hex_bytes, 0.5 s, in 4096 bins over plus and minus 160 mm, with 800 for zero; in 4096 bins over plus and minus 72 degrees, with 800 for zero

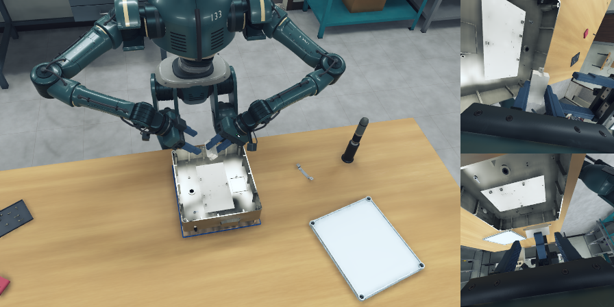R -73 977 809, 69 71 13, -22 3 98, 68. L -12 1020 822, -69 71 -14, -70 -70 -14, 29. Base. Camera 1978, 3 79 62, 100 -4 0

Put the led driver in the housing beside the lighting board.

9518B95E87C28C75FC5AB7C86E888287A803804FFF800800800
